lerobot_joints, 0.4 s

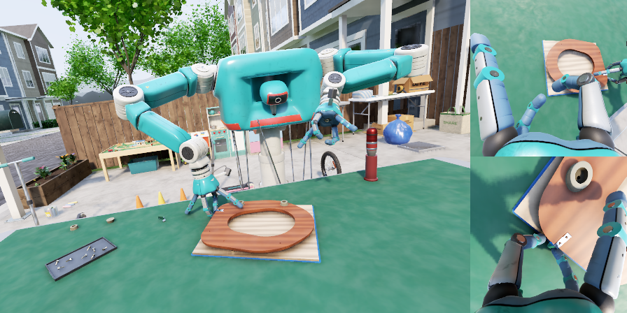R joints 53 68 -87 109 -109 50 -99, 369 -311 16, 3 14 -99, 92 -40 -3, 19, tips 0 -16 122, 94 0 111, 0 16 123, -95 0 109. L joints 74 45 -82 124 -146 59 41, 444 35 213, 54 -45 -71, 16 -77 62, 18, tips 0 16 111, 95 0 110, 0 -15 111, -96 0 109. Torso joints 486. Base. Camera 1107 -313 382, -96 12 -25, 15 98 -12
{"right_j1.pos": 52.9, "right_j2.pos": 67.9, "right_j3.pos": -87.3, "right_j4.pos": 108.9, "right_j5.pos": -109.3, "right_j6.pos": 50.3, "right_j7.pos": -99.4, "right_grip.pos": 15, "right_thumb_x.pos": 0.0, "right_thumb_y.pos": -15.5, "right_thumb_z.pos": 122.5, "right_index_x.pos": 93.5, "right_index_y.pos": 0.0, "right_index_z.pos": 110.6, "right_middle_x.pos": 0.0, "right_middle_y.pos": 16.4, "right_middle_z.pos": 123.5, "right_ring_x.pos": -95.4, "right_ring_y.pos": 0.0, "right_ring_z.pos": 109.3, "left_j1.pos": 73.6, "left_j2.pos": 45.0, "left_j3.pos": -81.9, "left_j4.pos": 124.1, "left_j5.pos": -146.1, "left_j6.pos": 59.3, "left_j7.pos": 40.5, "left_grip.pos": 14, "left_thumb_x.pos": 0.0, "left_thumb_y.pos": 15.8, "left_thumb_z.pos": 110.8, "left_index_x.pos": 94.8, "left_index_y.pos": 0.0, "left_index_z.pos": 109.8, "left_middle_x.pos": 0.0, "left_middle_y.pos": -15.1, "left_middle_z.pos": 110.6, "left_ring_x.pos": -96.1, "left_ring_y.pos": 0.0, "left_ring_z.pos": 108.5, "t1.pos": 485.8, "forward.pos": 0.0, "left.pos": 0.0, "turn_left.pos": 0.0}

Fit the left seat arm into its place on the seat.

{"right_j1.pos": 55.7, "right_j2.pos": 70.2, "right_j3.pos": -87.8, "right_j4.pos": 111.8, "right_j5.pos": -107.4, "right_j6.pos": 51.5, "right_j7.pos": -98.8, "right_grip.pos": 13, "right_thumb_x.pos": 0.0, "right_thumb_y.pos": -15.2, "right_thumb_z.pos": 123.3, "right_index_x.pos": 94.9, "right_index_y.pos": 0.0, "right_index_z.pos": 109.2, "right_middle_x.pos": 0.0, "right_middle_y.pos": 15.3, "right_middle_z.pos": 123.5, "right_ring_x.pos": -96.8, "right_ring_y.pos": 0.0, "right_ring_z.pos": 107.8, "left_j1.pos": 73.6, "left_j2.pos": 45.0, "left_j3.pos": -81.9, "left_j4.pos": 124.1, "left_j5.pos": -146.1, "left_j6.pos": 59.3, "left_j7.pos": 40.5, "left_grip.pos": 14, "left_thumb_x.pos": 0.0, "left_thumb_y.pos": 15.9, "left_thumb_z.pos": 110.9, "left_index_x.pos": 96.2, "left_index_y.pos": 0.0, "left_index_z.pos": 108.7, "left_middle_x.pos": 0.0, "left_middle_y.pos": -15.2, "left_middle_z.pos": 110.6, "left_ring_x.pos": -95.8, "left_ring_y.pos": 0.0, "left_ring_z.pos": 108.8, "t1.pos": 485.8, "forward.pos": 0.0, "left.pos": 0.0, "turn_left.pos": 0.0}
